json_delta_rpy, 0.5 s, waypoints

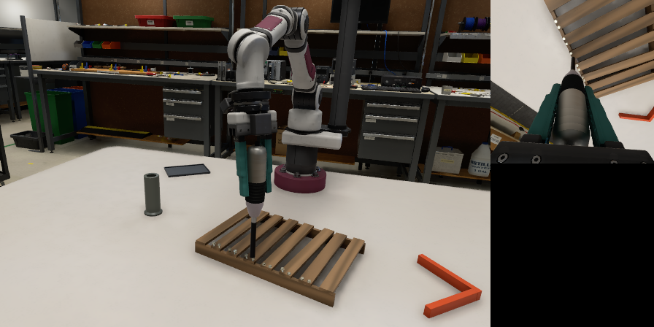R 536 -14 185, 13 13 -98, -70 72 0, 36. Camera 1126 136 428, -91 -27 -31, -29 96 3

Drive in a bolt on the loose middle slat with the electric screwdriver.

{"arm": {"position": {"x": -0.1, "y": -0.2, "z": -3.2}, "rotation": {"roll": -0.1, "pitch": 0.1, "yaw": 0.0}, "grip": 0.32}}
